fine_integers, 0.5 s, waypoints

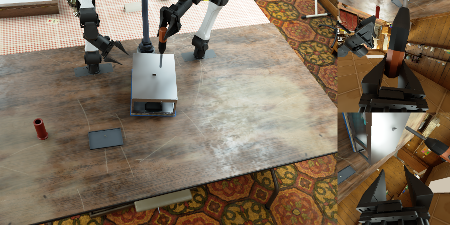R 258 -178 999, 53 71 -46, -34 68 65, 51. L 261 -6 1103, 54 -78 -32, 83 56 3, 34. Camera 1401 -410 2071, -58 25 -78, 29 95 9
25803,-17827,99872,-1130,22330,10404,5072,26136,-639,110291,9290,17067,-6353,3381

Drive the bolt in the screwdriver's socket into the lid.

26954,-20573,98848,3323,24586,11246,4374,26136,-647,110281,9298,17076,-6357,2381
